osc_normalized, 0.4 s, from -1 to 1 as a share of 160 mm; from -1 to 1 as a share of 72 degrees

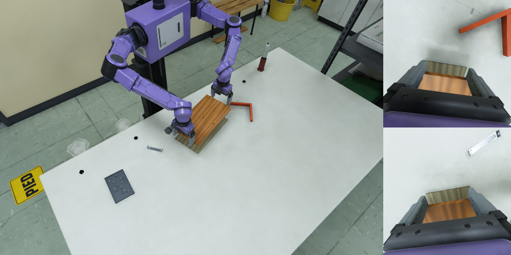R 551 -353 102, -1 -2 -100, -100 -8 1, 94. L 525 -16 102, 0 2 -100, 100 8 0, 94. Base. Camera 1044 -839 1088, -41 45 -79, 74 67 0

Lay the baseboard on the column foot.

[-0.003, 0.002, -0.186, 0.000, 0.000, 0.000, -1.00, 0.002, 0.002, -0.189, 0.000, 0.000, 0.000, -1.00, 0.000, 0.000, 0.000]
